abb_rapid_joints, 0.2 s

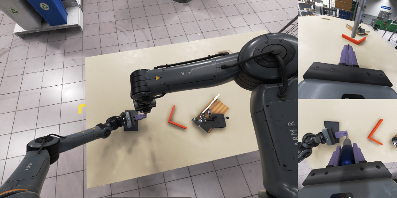R joints 101 4 -115 101 -64 5 -8, 401 19 246, 1 0 -100, 26 -97 0, 35. L joints 33 33 -99 68 23 41 -133, 406 30 57, 26 -96 -10, -97 -26 0, 2. Torso joints 520. Base. Head 0 69. Camera 216 0 867, 36 0 -93, 0 -100 0
T_ROB_R: MoveAbsJ [100.6,3.7,-115.0,101.2,-64.4,5.0,-8.4], vmax, fine, tool0;
T_ROB_R: g_MoveTo 35.2;
T_ROB_L: MoveAbsJ [32.9,33.5,-98.6,68.1,23.1,40.6,-133.0], vmax, fine, tool0;
T_ROB_L: g_MoveTo 2.0;
Set_torso [519.7];
Set_base [0.0,0.0,0.0];
Set_head [0.0,68.8];

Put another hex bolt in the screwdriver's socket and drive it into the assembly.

T_ROB_R: MoveAbsJ [100.5,3.6,-115.1,101.0,-64.4,5.0,-8.6], vmax, fine, tool0;
T_ROB_R: g_MoveTo 0.0;
T_ROB_L: g_MoveTo 4.3;
Set_head [0.1,68.8];
